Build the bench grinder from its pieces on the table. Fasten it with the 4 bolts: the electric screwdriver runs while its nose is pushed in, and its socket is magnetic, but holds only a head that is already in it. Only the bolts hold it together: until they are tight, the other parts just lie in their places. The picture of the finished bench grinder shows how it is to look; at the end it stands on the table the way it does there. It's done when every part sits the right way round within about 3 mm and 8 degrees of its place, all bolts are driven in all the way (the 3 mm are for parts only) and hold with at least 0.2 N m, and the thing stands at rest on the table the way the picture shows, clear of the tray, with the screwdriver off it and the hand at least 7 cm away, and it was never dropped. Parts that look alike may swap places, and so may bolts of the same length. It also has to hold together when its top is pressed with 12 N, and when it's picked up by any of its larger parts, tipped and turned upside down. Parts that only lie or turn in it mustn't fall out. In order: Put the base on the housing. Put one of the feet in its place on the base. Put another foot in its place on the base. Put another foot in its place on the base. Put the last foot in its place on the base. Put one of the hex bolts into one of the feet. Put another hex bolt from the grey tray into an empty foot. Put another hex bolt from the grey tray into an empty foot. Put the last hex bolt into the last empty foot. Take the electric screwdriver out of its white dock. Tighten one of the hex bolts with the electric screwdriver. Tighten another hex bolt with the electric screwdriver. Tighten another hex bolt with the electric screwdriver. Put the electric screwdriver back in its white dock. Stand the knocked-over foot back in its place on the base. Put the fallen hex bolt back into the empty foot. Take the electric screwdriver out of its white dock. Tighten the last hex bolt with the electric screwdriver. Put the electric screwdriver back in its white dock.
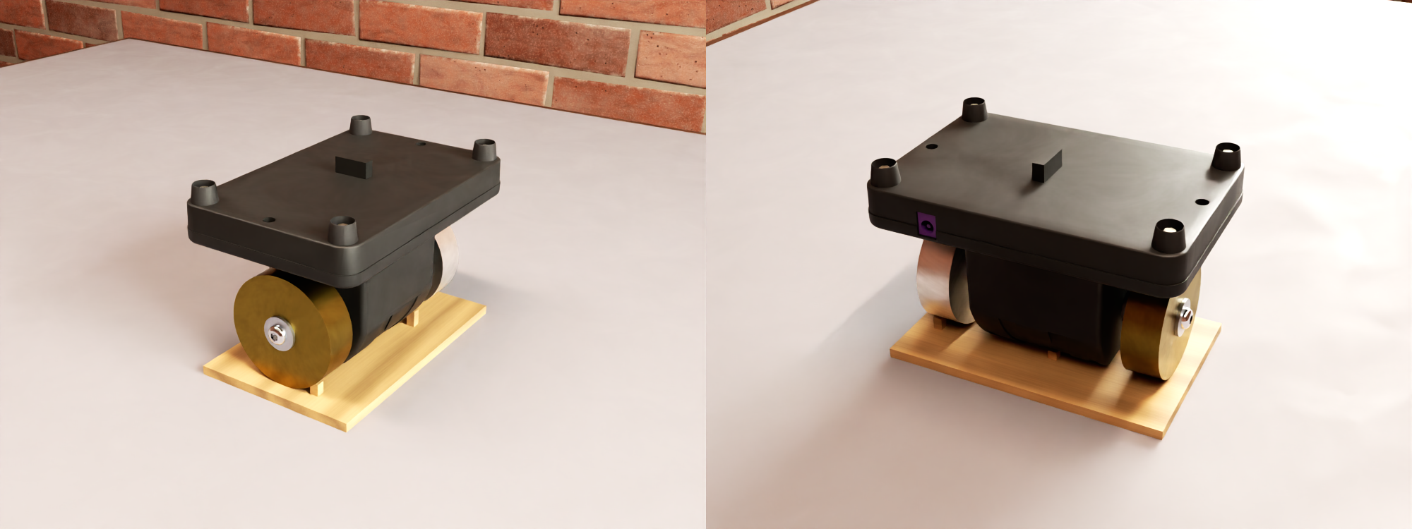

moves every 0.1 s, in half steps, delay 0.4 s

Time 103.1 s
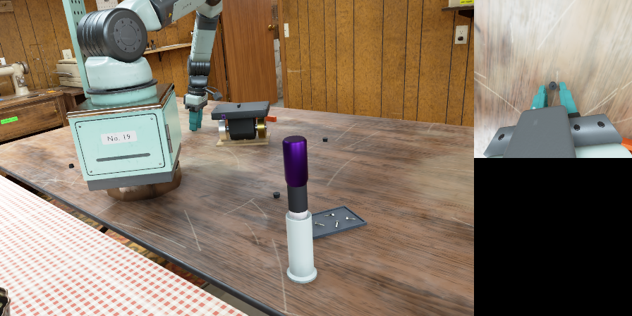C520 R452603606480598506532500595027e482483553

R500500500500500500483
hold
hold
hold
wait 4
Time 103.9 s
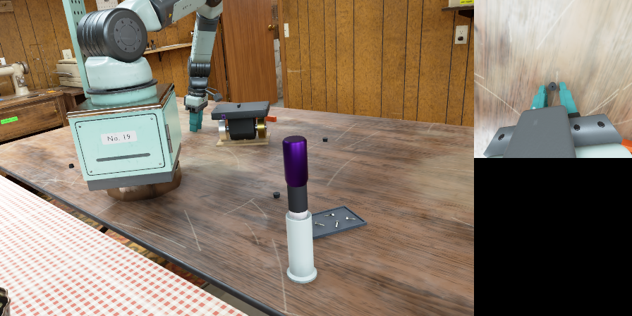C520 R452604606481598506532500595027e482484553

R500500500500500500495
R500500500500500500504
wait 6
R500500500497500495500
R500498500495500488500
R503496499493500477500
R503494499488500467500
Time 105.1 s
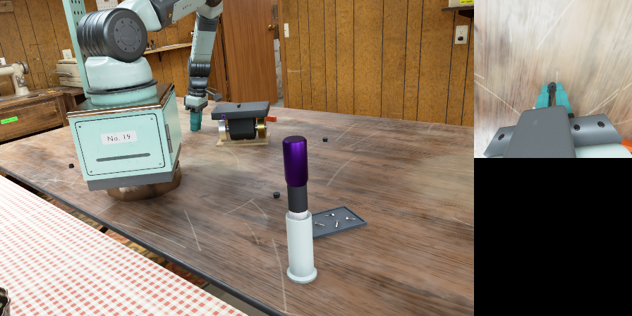C520 R452604606481598506532500595015e482484553

R500492500484500457500
R498492499482500450500
R497494501484500446500
R499494502484500446500
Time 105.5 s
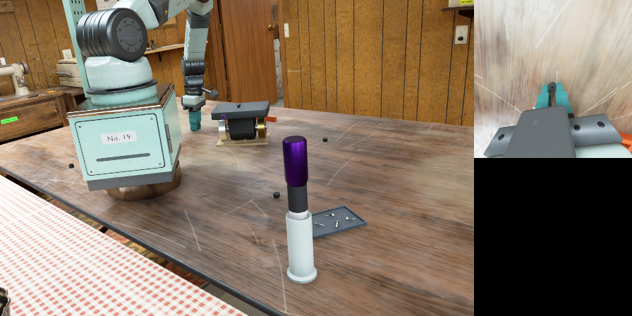C520 R452603606493600502532500595015e475481557

R497494501481500448500
R497496501481500448500
R500498500482500446500
R500498500481500448500
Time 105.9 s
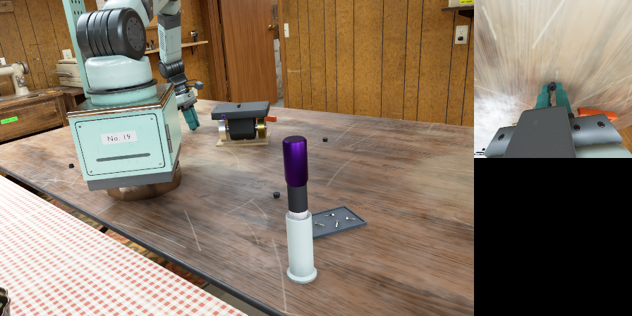C520 R452602606529595490532500595015e450478566

R496500501482500450500
R497500501485500455500
R498500499488498465500
R498500499492498479514
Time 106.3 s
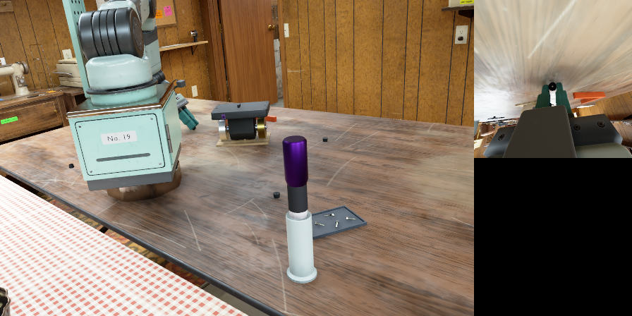C520 R452600607563575478532500595015e429489571

R500502500497500491512
hold
hold
hold
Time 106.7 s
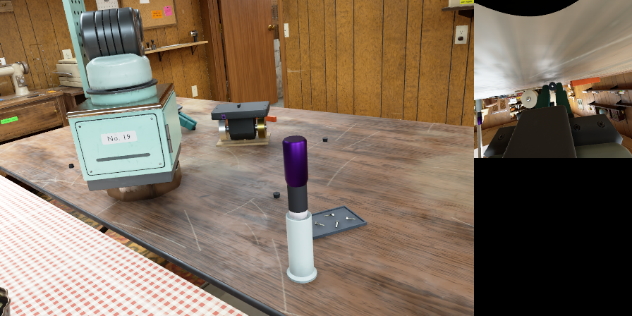C520 R451600607582551472532500595015e415507572

R500498500501500504500
R500498500505500512500
R501500498509500524500
R501500498512500535500
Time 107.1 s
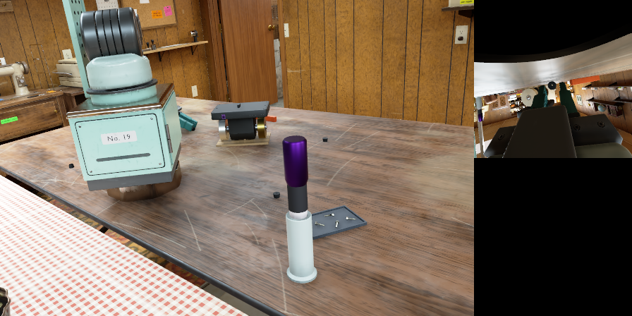C520 R451601607583549472532500595027e414510572

R503500499515500545500
R503502499518500550500
R504502499518500550500
R504502499516500549500
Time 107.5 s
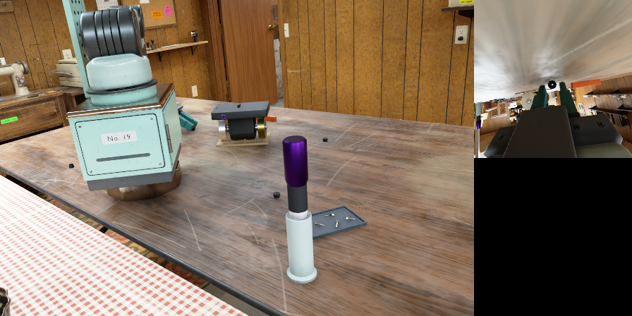C520 R451600607576560474532500595027e417503572

R503502499518500550500
R503504499517500552500
R503506499516500549500
R503506499516500549500
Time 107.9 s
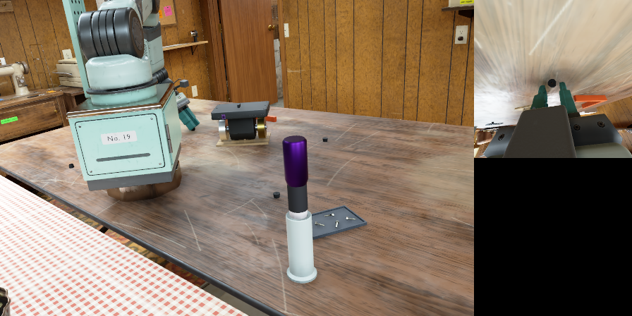C520 R452601606549585484532500595027e432486570

R500504500515500545500
R502504501513502538500
R501504498510500526500
R500502500505500516500
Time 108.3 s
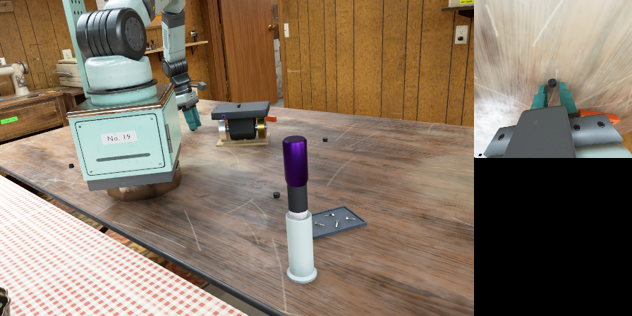C520 R453602606519598493532500595027e453477565

R497500501501500509500
hold
R500500500
hold
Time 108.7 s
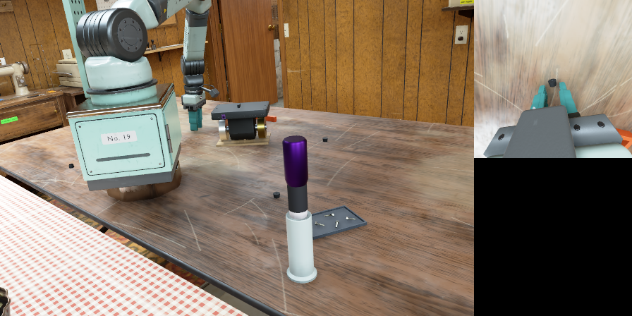C520 R453602606490599504532500595027e473479557

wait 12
R500502500
R500504500500498500500
R499506502
R499506502500498500500
hold
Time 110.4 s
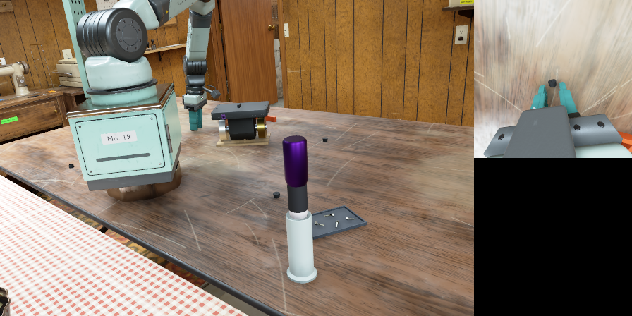C520 R453602606488599504532500595027e476480556

R500502500
R500502500500498500483
hold
hold
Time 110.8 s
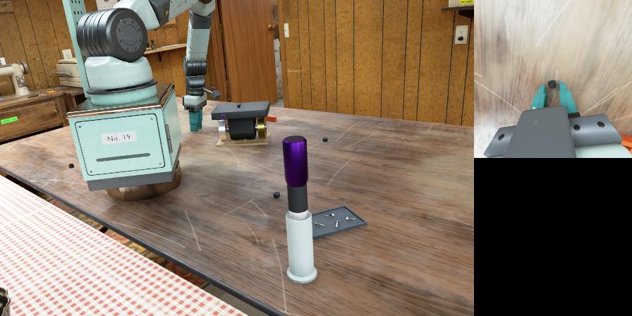C520 R453604606488599504531500595027e476481556

hold
hold
hold
hold
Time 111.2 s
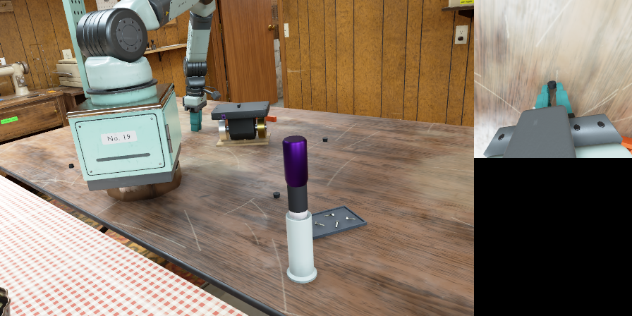C520 R453604606488599503530500595015e477482556

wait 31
R500496500
R500486500
R501474496499500496500
R505460491499500491500
R511456480493500481500
R518458464488500467500
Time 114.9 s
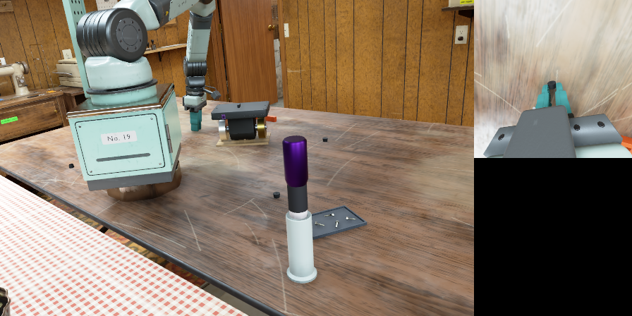C520 R453603606488599503530500595015e477482556

R525460449484500457500
R527460443482500452500
R527462443482500450500
R529464444483500448500
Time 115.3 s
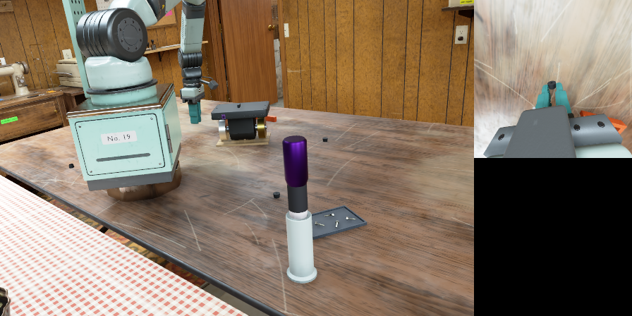C520 R454595603498600500530500595015e472473555

R529464444483500448500
R526466445483500448500
R524466445481500448500
R523464442481500448500
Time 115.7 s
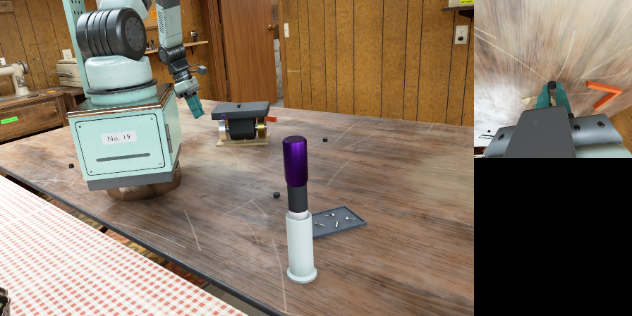C520 R460587591533594489530501595015e451462557

R523462442483498448500
R522464444483498448500
R522466444482500450500
R522468446482500450500
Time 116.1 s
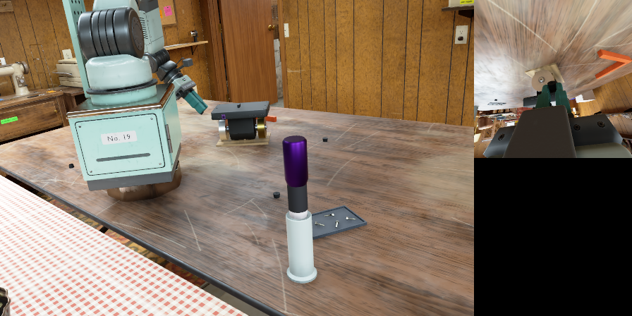C520 R466579579565573479530501595015e433461559

R522468446483500448500
R524468447484500451500
R520478452485500455500
R513498466490500467500
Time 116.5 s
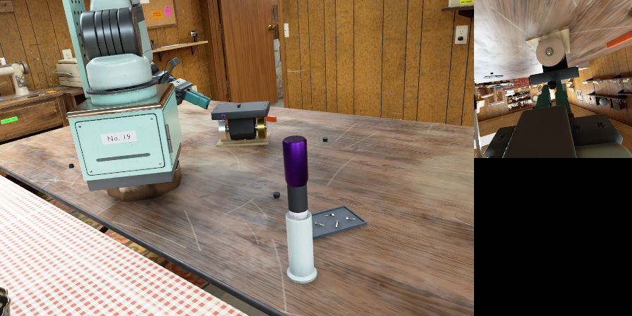C520 R471571567587541472530501595015e420467562

R508512482493500481500
R504520493
R501518496
R501510498
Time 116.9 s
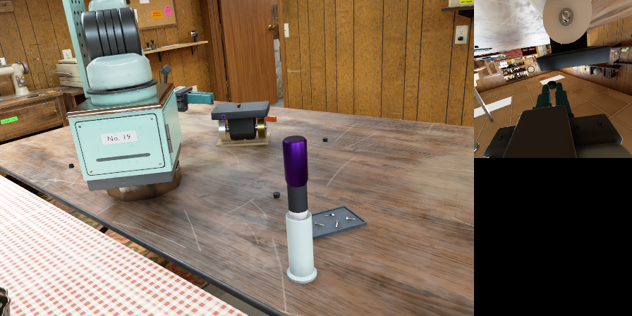C520 R476566556595505470530501595015e410480566

hold
hold
hold
hold
